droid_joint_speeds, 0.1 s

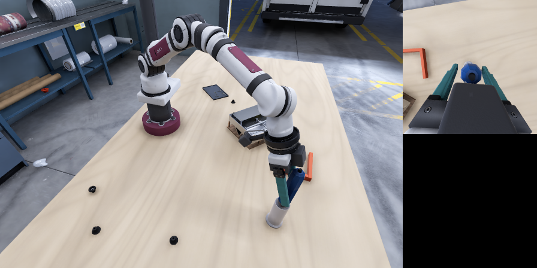R joints 34 52 58 -7 59 -38, 521 -319 158, 35 -10 -93, -27 -96 0, 58. Camera 400 -648 591, -23 71 -66, 95 30 0

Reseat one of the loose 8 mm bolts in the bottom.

[0.02, -0.16, 0.12, -0.01, 0.06, -0.04, 0.27]
